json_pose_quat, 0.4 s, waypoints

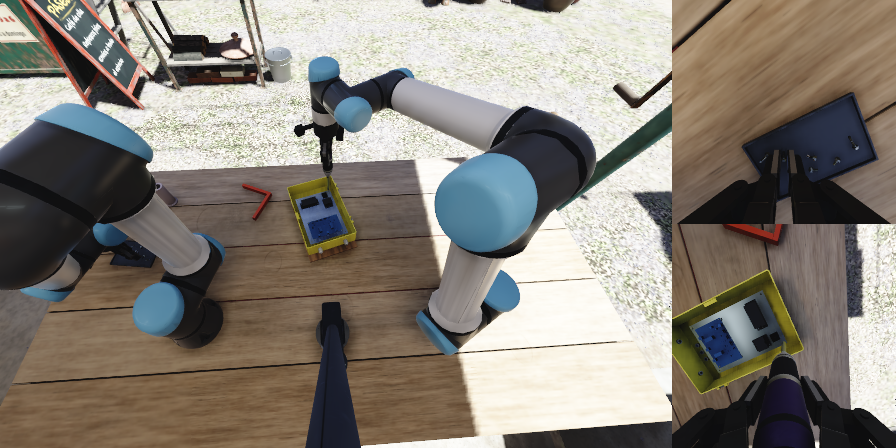R 524 -13 229, 0 0 -100, 99 -15 0, 44. L 287 668 48, 0 0 -100, 57 82 0, 7. Camera -94 -4 847, 50 -3 -87, -6 -100 0
{"right": {"position": [0.524, -0.013, 0.229], "rotation": [0.000, -0.759, -0.652, 0.000], "gripper": 0.044}, "left": {"position": [0.287, 0.668, 0.048], "rotation": [0.002, 0.300, 0.954, 0.000], "gripper": 0.007}}

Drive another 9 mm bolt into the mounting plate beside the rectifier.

{"right": {"position": [0.523, -0.013, 0.225], "gripper": 0.035}, "left": {"gripper": 0.009}}
